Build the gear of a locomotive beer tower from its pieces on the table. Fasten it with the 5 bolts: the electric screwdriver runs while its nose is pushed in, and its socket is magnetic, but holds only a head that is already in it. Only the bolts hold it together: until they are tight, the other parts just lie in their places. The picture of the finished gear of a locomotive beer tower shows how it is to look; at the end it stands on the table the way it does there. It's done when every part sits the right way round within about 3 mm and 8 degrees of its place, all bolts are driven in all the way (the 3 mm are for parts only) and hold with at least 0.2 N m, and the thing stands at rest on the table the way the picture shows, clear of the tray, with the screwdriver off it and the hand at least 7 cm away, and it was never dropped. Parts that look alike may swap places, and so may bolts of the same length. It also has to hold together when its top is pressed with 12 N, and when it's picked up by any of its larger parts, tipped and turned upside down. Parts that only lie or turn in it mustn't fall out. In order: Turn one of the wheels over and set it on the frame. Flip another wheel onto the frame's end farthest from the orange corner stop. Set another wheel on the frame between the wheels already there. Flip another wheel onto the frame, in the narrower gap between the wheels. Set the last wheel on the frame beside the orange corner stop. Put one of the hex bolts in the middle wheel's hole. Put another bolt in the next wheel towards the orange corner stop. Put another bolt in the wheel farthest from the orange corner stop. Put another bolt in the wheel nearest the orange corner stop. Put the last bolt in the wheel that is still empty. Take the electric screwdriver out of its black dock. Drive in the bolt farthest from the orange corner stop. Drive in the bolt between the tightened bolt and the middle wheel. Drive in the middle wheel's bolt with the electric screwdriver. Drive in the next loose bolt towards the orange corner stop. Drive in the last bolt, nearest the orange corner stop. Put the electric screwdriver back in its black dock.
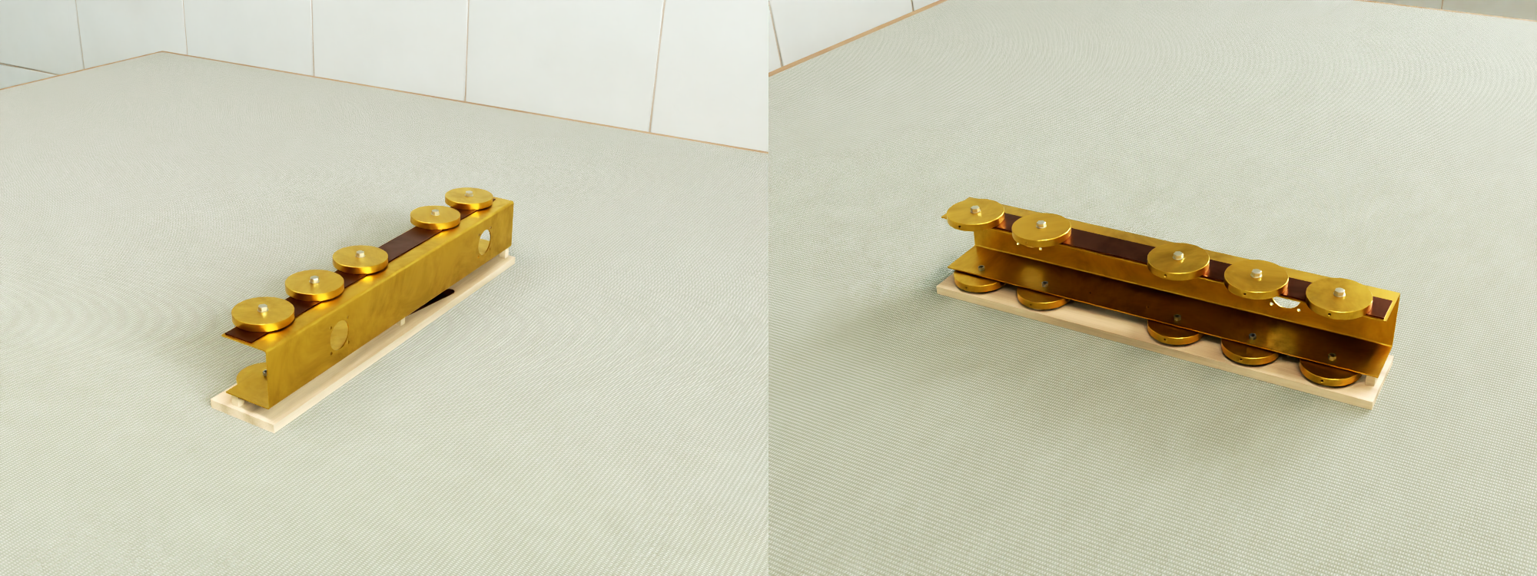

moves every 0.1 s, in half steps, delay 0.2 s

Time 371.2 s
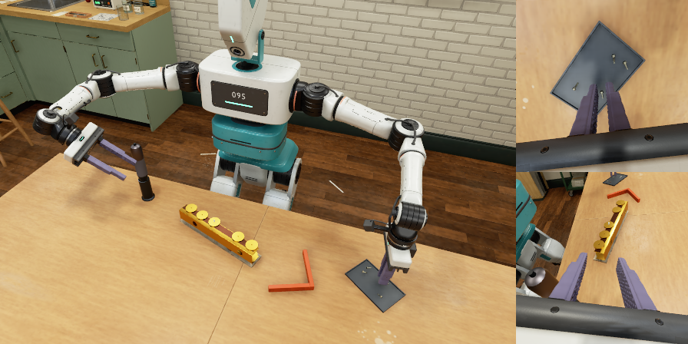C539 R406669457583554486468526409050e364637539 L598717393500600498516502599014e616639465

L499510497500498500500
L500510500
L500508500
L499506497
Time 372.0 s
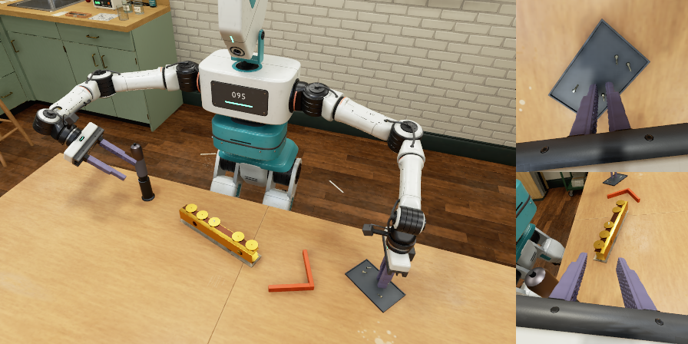C539 R406669457583554486468526409050e364637539 L598721392500600498515502599014e615640465

hold
L500500500500500500486
hold
hold
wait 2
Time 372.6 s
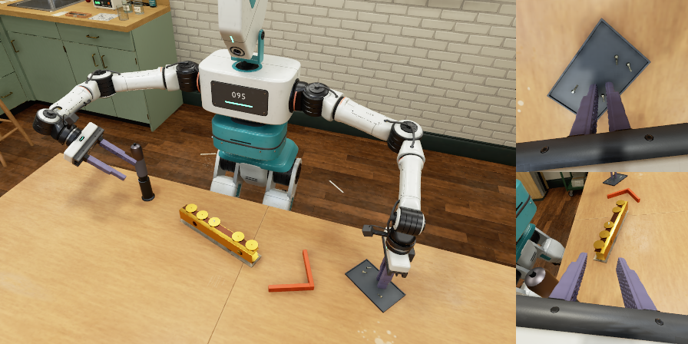C539 R406669457583554486468526409050e364637539 L598721392500600498515502599010e615640465

hold
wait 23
L497486501
L492466502501500503500
L474448507503500509500
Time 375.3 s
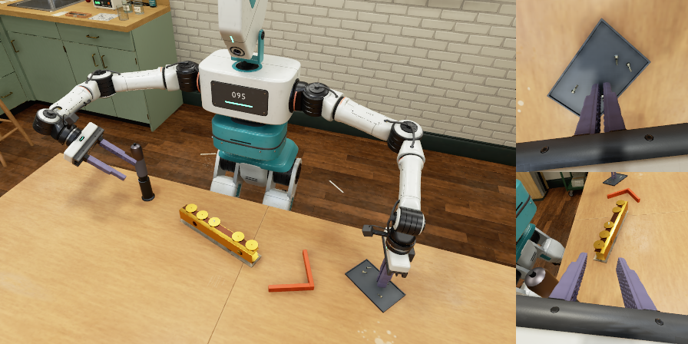C539 R406669457583554486468526409050e364637539 L598720393500600498515502599006e616640465

L457440515506502516500
L441440516507502522500
L429446520509502525500
L422456520510504528500
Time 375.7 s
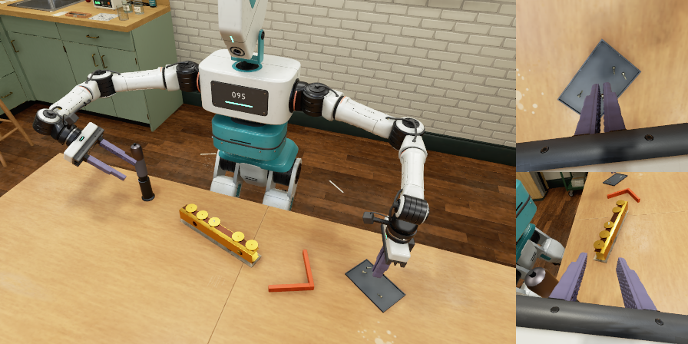C539 R406669457583554486468526409050e364637539 L589708395489599501516501599006e616637466

L421466522510504528500
L421474522508504527500
L419478521507504529500
L419480521509504530500e496498495
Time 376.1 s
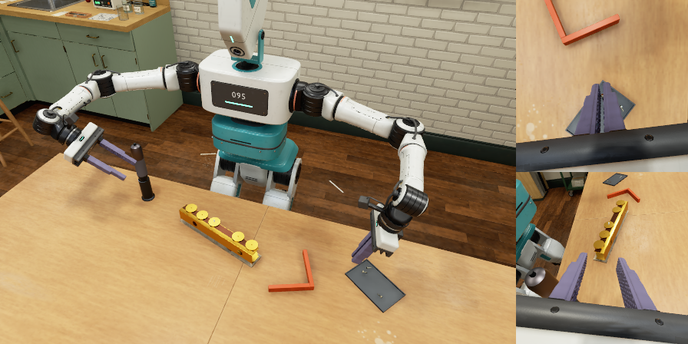C539 R406669457583554486468526409050e364637539 L572699400469595508519497598006e616637465

Re499506502 L419482521509502530500
L419484521508502532500e498504496
Re499504502 L420484523508504532500
L421484522506502530500e498500496
